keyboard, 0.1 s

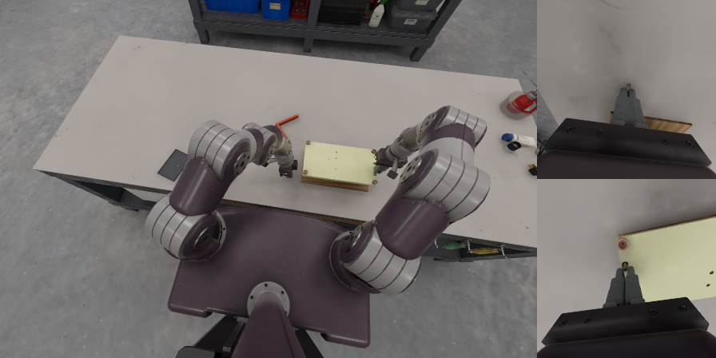R 450 815 395, -2 100 2, -99 -2 16, 6. L 96 925 421, 21 98 -5, 16 1 99, 2. Base. Camera 940, 0 92 40, 100 0 0

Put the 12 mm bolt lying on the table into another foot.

R> f1 x6 L> x1
